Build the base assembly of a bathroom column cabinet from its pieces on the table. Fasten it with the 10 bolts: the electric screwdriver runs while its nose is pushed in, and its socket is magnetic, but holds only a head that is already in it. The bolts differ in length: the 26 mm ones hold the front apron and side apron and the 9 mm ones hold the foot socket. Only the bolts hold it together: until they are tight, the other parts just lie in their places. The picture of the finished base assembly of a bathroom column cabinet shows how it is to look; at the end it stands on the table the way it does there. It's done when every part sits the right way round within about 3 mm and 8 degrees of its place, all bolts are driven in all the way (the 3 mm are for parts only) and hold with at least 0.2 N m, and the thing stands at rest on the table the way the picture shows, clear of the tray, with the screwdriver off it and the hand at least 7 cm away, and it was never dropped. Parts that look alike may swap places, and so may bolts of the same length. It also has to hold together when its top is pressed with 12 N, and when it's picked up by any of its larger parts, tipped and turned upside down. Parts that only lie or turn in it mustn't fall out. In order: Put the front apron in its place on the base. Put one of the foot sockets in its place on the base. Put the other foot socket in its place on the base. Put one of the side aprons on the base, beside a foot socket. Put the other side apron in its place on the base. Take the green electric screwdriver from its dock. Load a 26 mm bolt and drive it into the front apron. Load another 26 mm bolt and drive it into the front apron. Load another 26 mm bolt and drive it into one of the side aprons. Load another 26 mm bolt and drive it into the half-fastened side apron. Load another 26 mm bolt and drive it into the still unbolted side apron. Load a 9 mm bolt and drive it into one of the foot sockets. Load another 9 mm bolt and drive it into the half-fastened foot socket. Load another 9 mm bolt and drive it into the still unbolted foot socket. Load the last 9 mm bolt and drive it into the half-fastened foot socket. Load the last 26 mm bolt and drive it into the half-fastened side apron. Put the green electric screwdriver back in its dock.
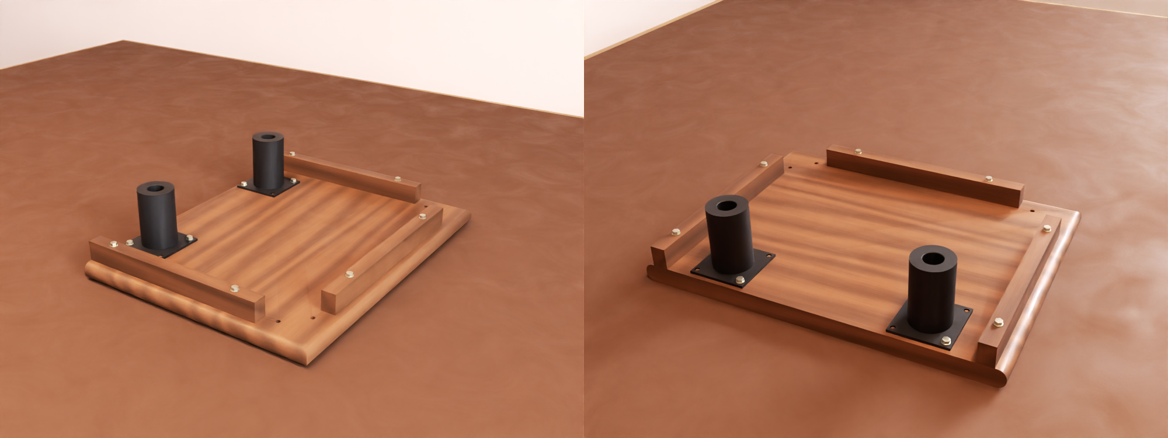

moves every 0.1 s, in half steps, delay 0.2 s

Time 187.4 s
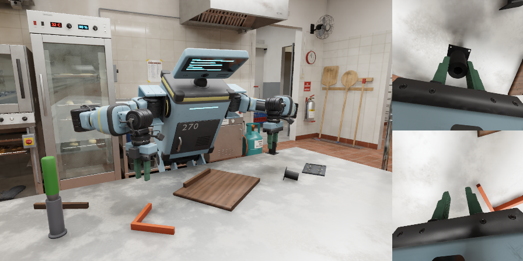C511 R453586459500600500585500447032e388536499 L595583548500600500426500432033e638542614

L432492420497488501500e469482396
L433488418497488501500
L434488421500490500500e456476403
L437488420500490500500e452466412
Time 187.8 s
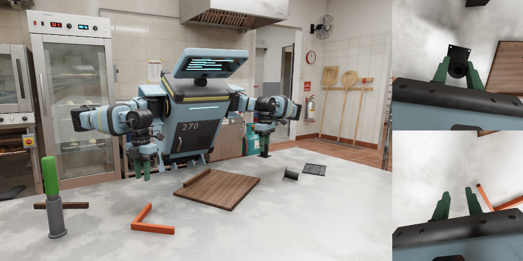C511 R453586459500600500585500447032e388536499 L580581531500600500432500426033e632541589

L437488420498490499500
L432486420497490501500
L430488419499488502500
L433488418500488500500
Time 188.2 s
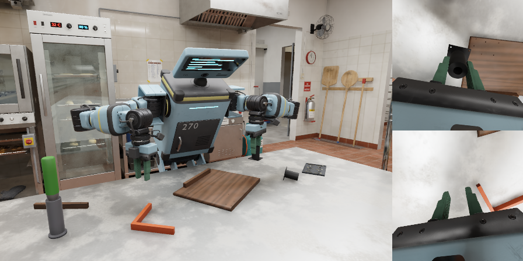C511 R453586459500600500585500447032e388536499 L566578513501600500438501421033e621537569

L438490427498490499500
L446492438497492501500e439484452
L462494455
L476496471500496500500
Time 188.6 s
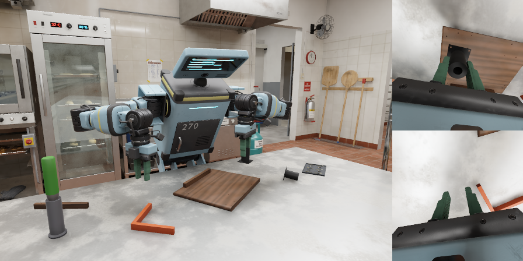C511 R453586459500600500585500447032e388536499 L551576497500600501445501417033e605535553

L488498483
hold
hold
hold
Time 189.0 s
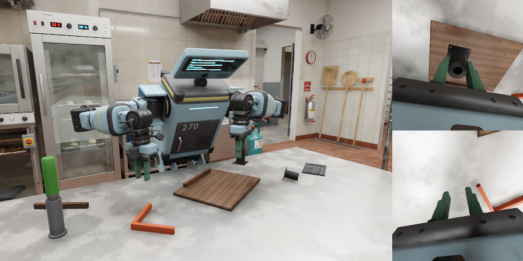C511 R453586459500600500585500447032e388536499 L546575491500600501447501415033e597533547

hold
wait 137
L504504502
L507510504
L515522505
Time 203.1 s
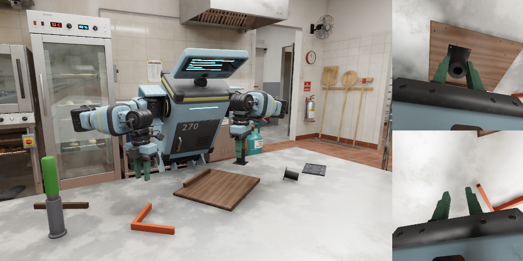C511 R453586459500600500585500447032e388536499 L547575491500600501447501415033e597533547

L523534507497500501500
L530544508
L531548509
L526548506500498500500
